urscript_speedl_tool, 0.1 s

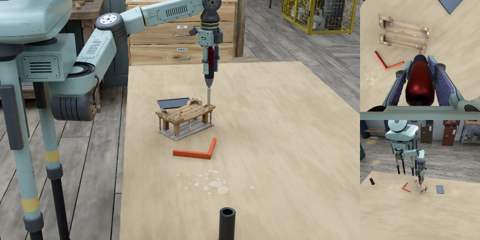R 108 516 1633, 1 100 0, 57 0 82, 35. Base. Camera 760, 0 41 91, 100 0 0

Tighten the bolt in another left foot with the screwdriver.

speedl(in_tool([0.000, 0.000, 0.000, 0.00, 0.00, 0.00]), a=5)
rq_move(255)
set_base([0.000, 0.000, 0.00])
